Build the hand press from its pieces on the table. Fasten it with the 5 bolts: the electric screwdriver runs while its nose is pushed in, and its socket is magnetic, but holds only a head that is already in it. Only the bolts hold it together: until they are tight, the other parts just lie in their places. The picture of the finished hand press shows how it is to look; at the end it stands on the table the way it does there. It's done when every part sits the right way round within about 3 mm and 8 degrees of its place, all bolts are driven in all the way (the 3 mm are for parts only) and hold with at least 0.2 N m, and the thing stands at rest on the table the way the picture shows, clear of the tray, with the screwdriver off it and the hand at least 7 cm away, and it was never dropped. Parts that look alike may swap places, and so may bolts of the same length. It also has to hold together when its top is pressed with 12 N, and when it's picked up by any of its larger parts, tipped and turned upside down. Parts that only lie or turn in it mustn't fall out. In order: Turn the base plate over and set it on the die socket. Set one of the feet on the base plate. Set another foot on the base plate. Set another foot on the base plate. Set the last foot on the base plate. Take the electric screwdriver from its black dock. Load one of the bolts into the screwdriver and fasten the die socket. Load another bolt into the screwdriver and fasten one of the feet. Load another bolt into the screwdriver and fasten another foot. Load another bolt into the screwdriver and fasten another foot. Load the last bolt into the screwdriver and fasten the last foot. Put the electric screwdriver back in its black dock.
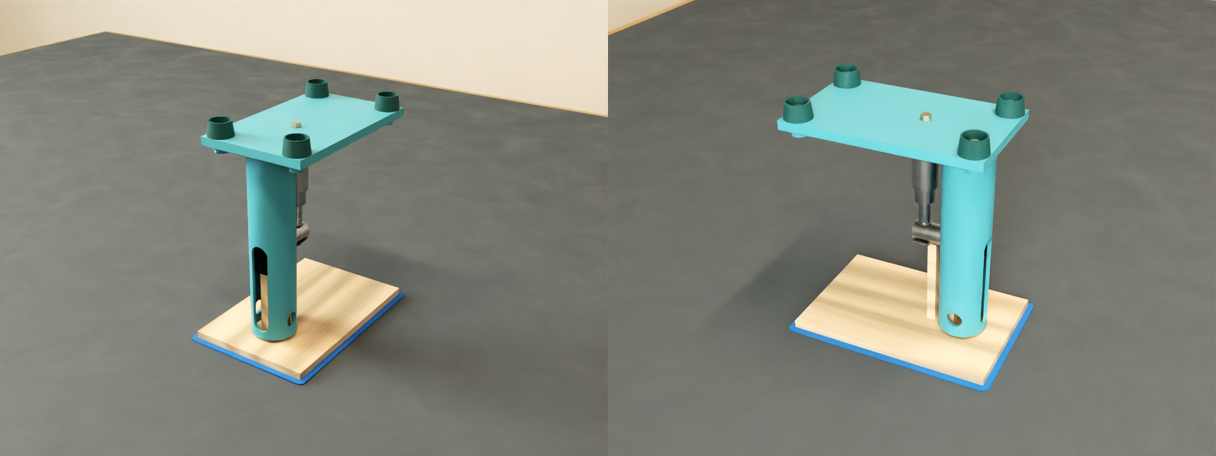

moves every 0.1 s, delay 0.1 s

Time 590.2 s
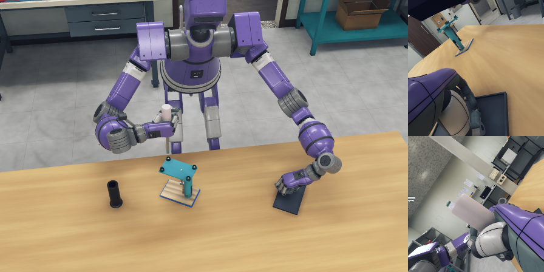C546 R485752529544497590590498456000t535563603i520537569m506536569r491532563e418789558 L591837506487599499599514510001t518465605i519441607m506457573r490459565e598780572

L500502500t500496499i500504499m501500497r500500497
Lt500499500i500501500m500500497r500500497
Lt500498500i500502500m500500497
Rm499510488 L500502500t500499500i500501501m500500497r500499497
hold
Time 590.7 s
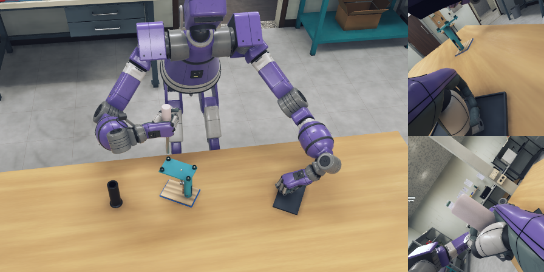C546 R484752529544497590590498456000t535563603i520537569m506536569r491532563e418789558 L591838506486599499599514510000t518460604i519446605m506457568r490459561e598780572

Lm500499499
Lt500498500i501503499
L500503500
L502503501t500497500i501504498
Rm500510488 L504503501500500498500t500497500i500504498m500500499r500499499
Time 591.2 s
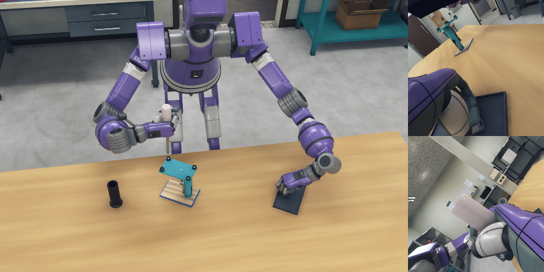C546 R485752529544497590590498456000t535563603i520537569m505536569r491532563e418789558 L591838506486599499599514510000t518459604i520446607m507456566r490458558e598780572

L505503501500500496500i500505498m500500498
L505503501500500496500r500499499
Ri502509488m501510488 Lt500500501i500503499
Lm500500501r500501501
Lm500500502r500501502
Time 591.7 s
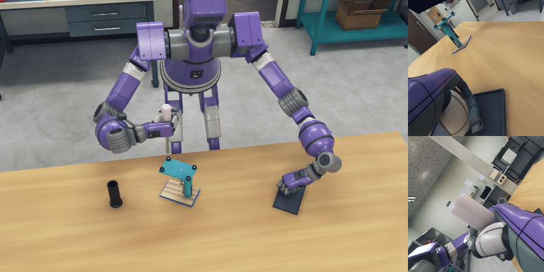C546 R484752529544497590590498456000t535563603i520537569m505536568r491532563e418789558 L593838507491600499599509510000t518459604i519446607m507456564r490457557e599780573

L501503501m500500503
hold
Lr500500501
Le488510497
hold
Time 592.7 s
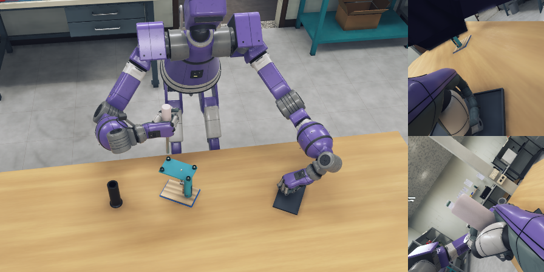C546 R485752529544497590590498456000t535563603i520537569m506536569r491532563e418789558 L593838507491600499599509510000t518459604i519446606m507456567r490458560e596782572

R501499501 L500502501
R506498501 L500497501501499501500
R513497501500500500500 L499492501501497502500
R525495501500500499500 L496484501500493505500
R534493501500500499500m499510489 L493480502501489509500
R540492501501500499500 L489480505503485512500t500497499i500504498m500500499r500500499
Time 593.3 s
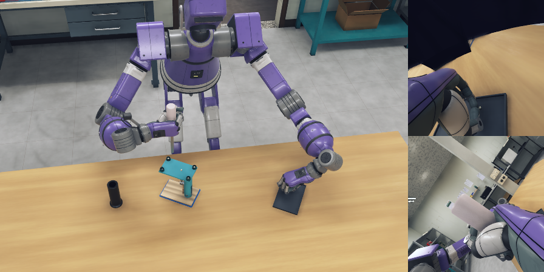C546 R490751529544496590590498456000t535563603i520537569m506536569r491532563e421790557 L592834507487599499598513515000t518460605i520446606m507456567r490458560e597784574

R542493501501501499500 L485482506504483515500t501497499
R542493502501501499500 L484484507504482517500t501496499i501505497m500500498r500500498
R542492502501501499500 L484486507505483518500t501495498i501506496m500499498r500499498
R544491501501501499500 L485487506506484518500m500499498r500499498
R546491500501501499500m500510488 L485486505506484519500m500499498r500499498
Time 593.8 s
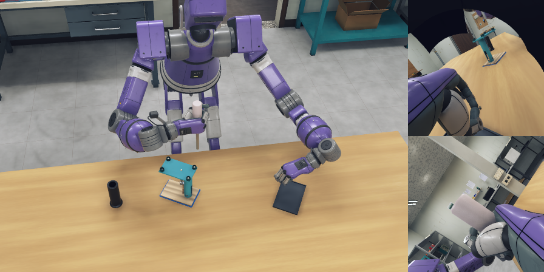C546 R512747530544492590590497456000t535563603i520537569m505536569r491532563e434792550 L584824510462592498582535545000t518459605i519446607m507456565r490458558e598793586

R546492501501501499500 L486487504507484519500
R545492502501501499500 L486488505507485519500
R545491501501501499500m501510488e528493490 L486489505507485519500m500500499
R546491501501501499500 L485490505507485520500
R544492501 L486491505508486520500
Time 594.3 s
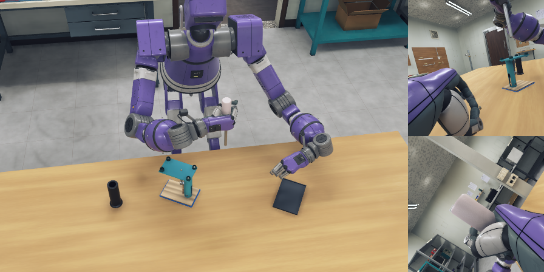C546 R537743530543489589590496456000t535563603i520537569m505536568r491532563e451790545 L575817512434575494550550570000t518459605i519446607m507455563r490457556e593803597

R538493501501501499500 L486492505507487520500
R527494501 L486492505507488520500
R518497500 L486491506508488521500
R508498500 L487491505508488521500
L487492505507488520500
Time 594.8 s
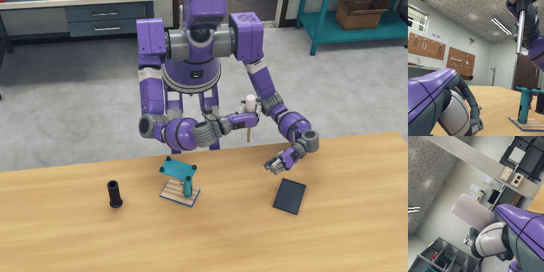C546 R554739530543486589589495456000t535563603i520537569m506536568r491532563e464786542 L567810515413547483511550586000t518459605i519446607m507455563r490457556e583812608

L486492505507488521500e474512524
R500500500 L485492506507488521500e478509527
L485491506506489522500e484505529
L485491505506489522500e489503530
L485492505506489522500e490501530
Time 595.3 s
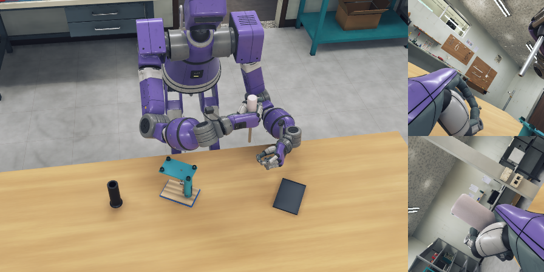C546 R555739530544486589589495455000t535563603i520537569m506536568r491532563e464786542 L559804517407515467474535590000t518459605i519447607m507455563r490457556e571817622

L485492506505489522500e490500529
Rm500510489 L486492506504490520500e492499526
L487494506504491518500e493498522
L491495504503494514500e495498515
L494496502502496509500
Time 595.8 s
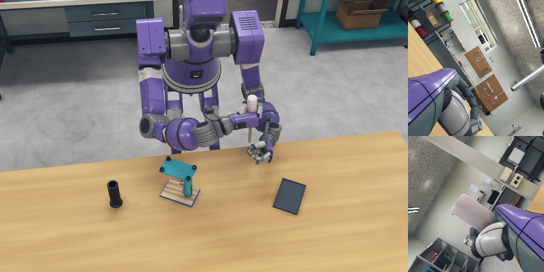C546 R555739530544486589589495455000t535563603i520537569m506536568r491532563e464786542 L552799519415484450448512585000t518459605i519447607m507455563r490457556e567817636

Rr499509493 L497498501501498504500
hold
hold
hold
Rr499509492
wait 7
Rm499509488
hold
hold
hold
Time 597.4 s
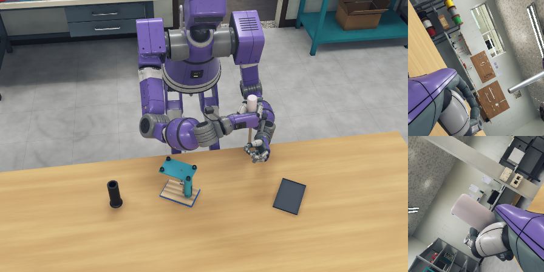C546 R555739530544486589589495455000t535563603i520537569m505536569r491532563e464786542 L551798520418478447444506583000t518459605i519447607m507455563r490457556e566817638

hold
Rm500510489
Ri502509487
Rm501510489
hold
hold
Rr500509491
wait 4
Rr499509492 L500499500500501500500
L500498500501503500500
Rm500509488 L500496500502507500500e526495496
L501493500504513499500
Ri501509487 L502491499505517498500
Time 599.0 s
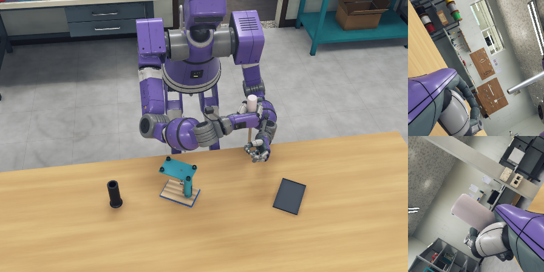C546 R555739530544486589589495455000t535563603i520537569m506536568r491532563e464786542 L550797520416479451449505586000t518459605i519447607m507455563r490457556e571816638

L502490499505520498500
L501489498506521498500
L501488498506522498500
L502488498506520498500
L502487499505516498500
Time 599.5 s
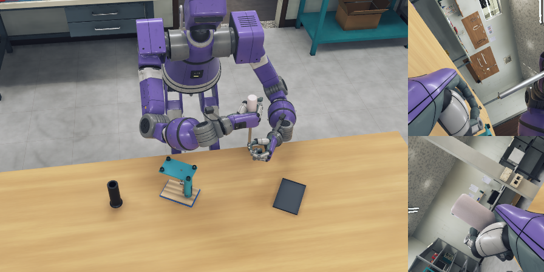C546 R555739530544486589589495455000t535563603i520537569m506536568r491532563e464786542 L550792520403485482483496598000t518459605i519447607m507455563r490457556e593808627

L500488499503511498500
Rm500510489 L499491499501507499500
L499495499
hold
hold
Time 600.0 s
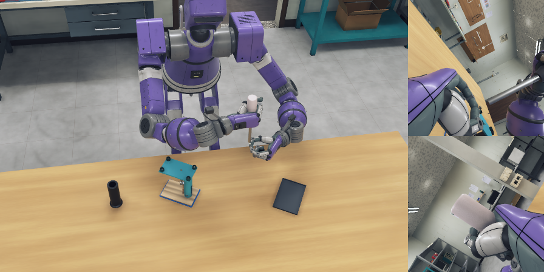C546 R555739530544486589589495455000t535563603i520537569m505536568r491532563e464786542 L550787520401488500501492600000t518459605i519447607m507455563r490457556e600803618

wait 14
Rr499509493
hold
hold
hold
Rr499509492
hold
L500499499
L499497498
L499497498
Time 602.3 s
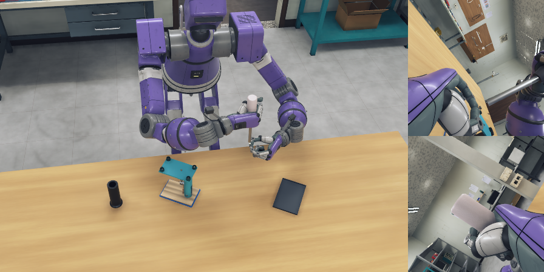C546 R555739530544486589589495455000t535563603i520537569m505536568r491532563e464786542 L550786520401488500501492600000t518459605i519447607m507455563r490457556e600803618

L498497499
L499496500
L499496500
L500497500
L500498500
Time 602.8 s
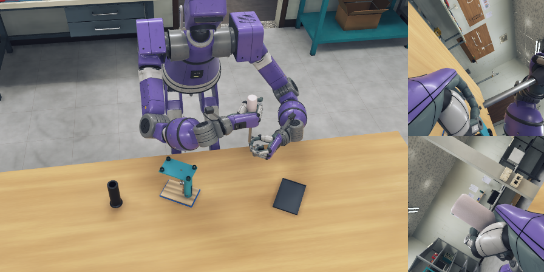C546 R555739530544486589589495455000t535563603i520537569m505536568r491532563e464786542 L550784519401488500501492600000t518459605i519447607m507455563r490457556e601803617

L500498499
L499498499
L499499500500497500500
L499499501500491499500
L500499501499486499500
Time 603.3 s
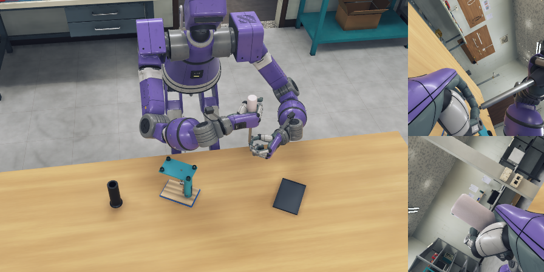C546 R555739530544486589589495455000t535563603i520537569m505536568r491532563e464786542 L550784519401488497498492600000t518459605i519447607m507455563r490457556e601802618

L500500501499485499500
L500500501499485499500
L500500501499485499500
L500499502499488499500
L499499501
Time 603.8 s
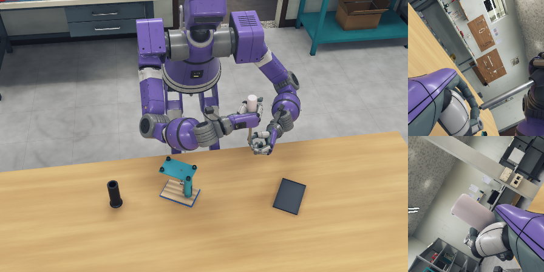C546 R555739530544486589589495455000t535563603i520537569m505536568r491532563e464786542 L550784518405490470470494595000t518459605i519447607m507455563r490457556e602801628

Ri502509488
hold
hold
Rr500509491
hold
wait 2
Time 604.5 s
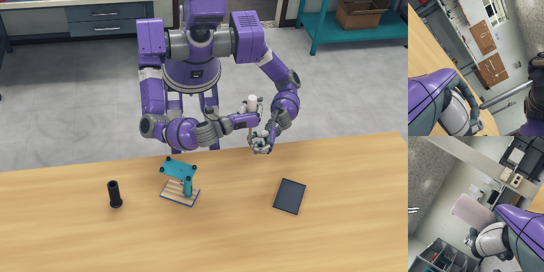C546 R555739530544486589589495455000t535563603i520537569m505536568r491532563e464786542 L550783518406490468468494595000t518459605i519447607m507455563r490457556e604800629

Ri501509488r499509492
hold
hold
hold
L500499500
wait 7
Ri501509487
hold
hold
hold
L500499500
hold
hold
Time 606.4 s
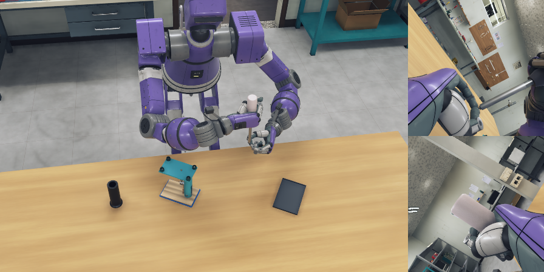C546 R555739530544487589589495455000t535563603i520537569m505536568r491532563e464786542 L550783518406490468468494595000t518459605i519447607m507455563r490457556e604800629

L500499501
hold
hold
hold
hold
Rr499509492
hold
hold
hold
Ri502509487
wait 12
Ri501509487
hold
hold
hold
hold
hold
hold
hold
hold
L500500500t501496498i501505497
Lt500498500i500502499
Lt500501500i500499500
hold
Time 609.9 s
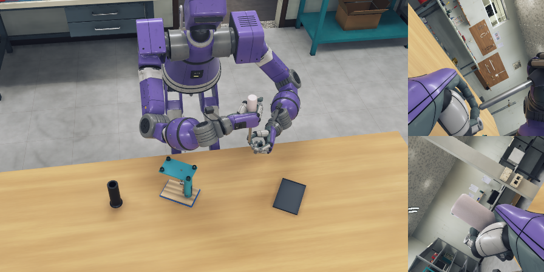C546 R555739530544486589589495455000t535563603i520537569m505536568r491532563e464786542 L550783519406490468468494595000t518459606i519447607m507455563r490457556e604800629

Lt500502500i500498500
Lt500503500i500497500
Lt500504500i499496500m500500501r500500501
Lm500501505r500502504
Lt500503501i499498501m500501506r500503506
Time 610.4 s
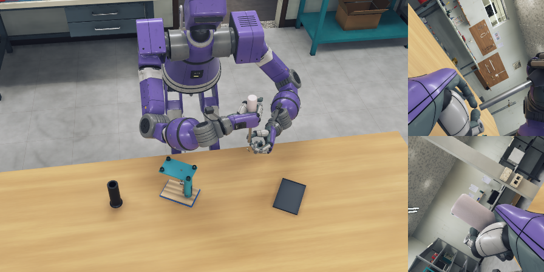C546 R555739530544486589589495455000t535563603i520537569m505536568r491532563e464786542 L550783519406490468468494595000t518463606i519443607m507455563r490457557e604799629

Lm500500506r500502507
Li500499501m500500503r500501505
R496500499 L503501501m500500502r500500504
R490501498499501501500 L507502503500500499500m499500502
R479502496499502501500e479502500 L512502504499502494500
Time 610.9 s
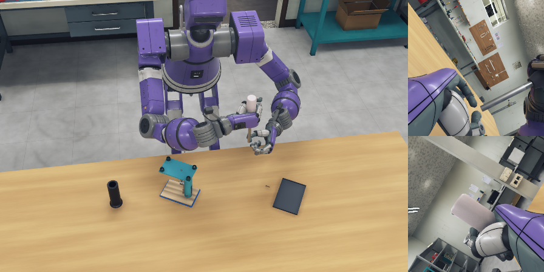C546 R554740530544486589589495455000t535563603i520537569m505536568r491532563e464786542 L551783519406491468468494595003t518466606i518441608m507456570r490460565e604800629

R468504494498503501500 L515502504498504490500m500500502
R461505491498503501500e466503503 L511502501497505485500m500500502
R458506490498503501500 L504502498497506480500e520481489
R457505490498502502500r499509493 L497503495497507478500m500500502
R456505491498502502500 L492504493497507478500
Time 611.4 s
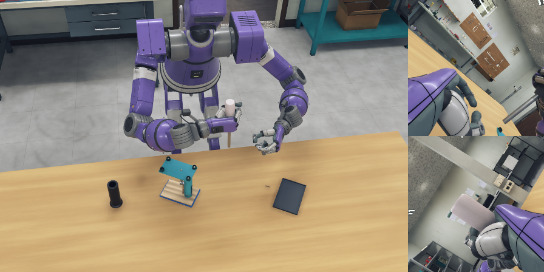C546 R535742526550489586586496450000t535563603i520537569m505536568r491532563e449788544 L555785520404515476476506597003t518466607i518440608m506456573r490460566e608795628

R456505491498503501500 L489504491496507478500m500501501
R456505491498503501500 L489504491496507477500
R458505490498502502500 L489504492497507477500
R457506490498502502500 L489503492497507477500
R457506491498503501500e472496510 L489504491497507478500
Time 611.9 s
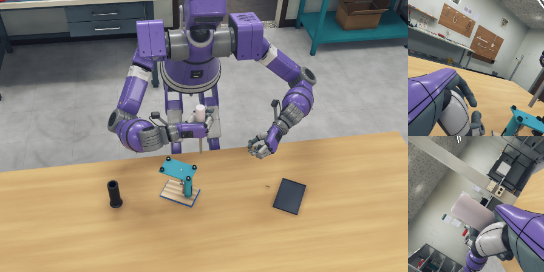C546 R512746521555493583584497445000t535563603i520537569m505536568r491533563e433789548 L550789516416552486495518598003t518466607i518440608m506457574r490460566e615787616

R457507492498503501500 L489504492497507479500
R457507491498503502500r500509492 L489504492497506479500
R458507491499502502500 L489504493497506480500
R462508491499502501500 L491503495497505485500
R469510493498502501500r499509492 L495502497498503491500
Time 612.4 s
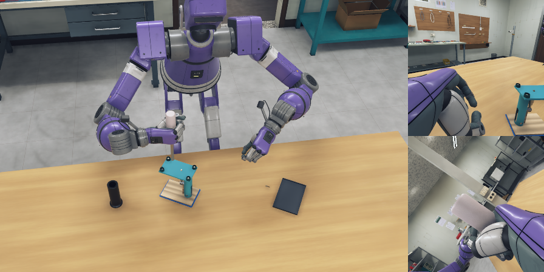C546 R489750516560495580580498440000t535563603i520537569m505536568r491533563e419787554 L545793511440579491515522596002t518466607i518440608m506457574r490460566e614784602

R480510497 L498501499499501495500
R489509500499501501500
R496506501 L500500500
hold
hold
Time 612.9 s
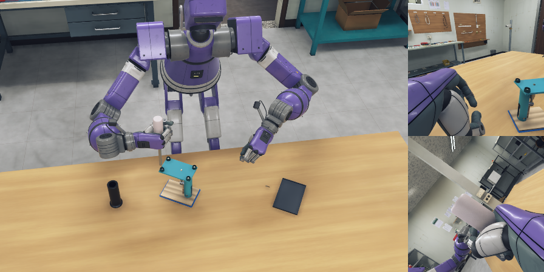C546 R481754514562497578578497438000t535563603i520537569m505536568r491533563e415787558 L544793511445583491517523596003t518466607i518440608m506457574r490460566e614784599

hold
hold
hold
hold
hold
hold
hold
hold
hold
hold
hold
Rr499509491
hold
hold
Ri502509488
Rr499509492
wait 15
Ri501509487
hold
Rr500509492
hold
hold
hold
hold
hold
hold
hold
hold
Rr499509493
hold
hold
Rr499509492
hold
hold
hold
Ri501509488
Rm499509488
hold
hold
hold
hold
Rm500510489
hold
hold
Ri502509488m501509489
hold
hold
hold
hold
hold
hold
hold
hold
Ri501509487
hold
Rr499509491
hold
hold
hold
hold
hold
hold
hold
Rm500510489
Rr500509492
hold
hold
Rr499509492
hold
hold
hold
Ri502509487m499509489
hold
hold
hold
hold
hold
Rm500510489
hold
hold
Rm501509489
hold
hold
hold
hold
hold
hold
hold
hold
hold
Ri501509488
Rm500510489r499509493
hold
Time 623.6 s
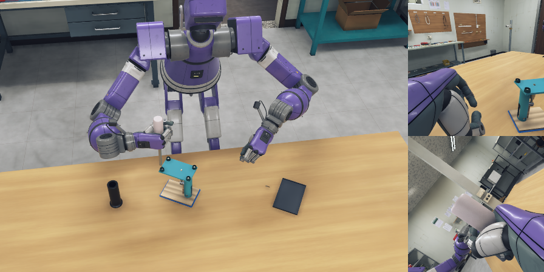C546 R482754514562497579579497438000t535563603i520537569m506536568r491532563e415787558 L544793511445583491517523596003t518466607i518440608m506457574r490460566e614784599

hold
hold
Rr499509492
hold
Rm499509489
hold
hold
Ri501509487
hold
hold
Rm501509488
hold
hold
Rr500509492
hold
Ri502509487
hold
hold
hold
Rm500510489
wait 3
L501501500
Rr499509491 L504504500500500498500
